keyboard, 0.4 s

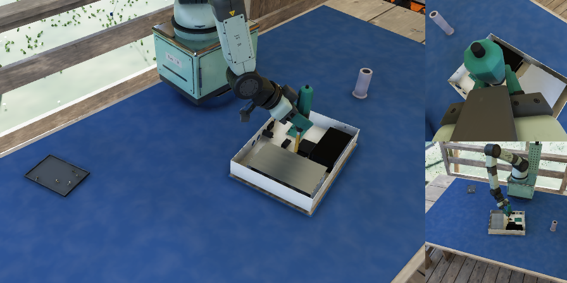R 235 695 844, 73 66 15, 21 0 -98, 38. Camera 830, 0 68 74, 100 0 0

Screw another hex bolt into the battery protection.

> r13 x10
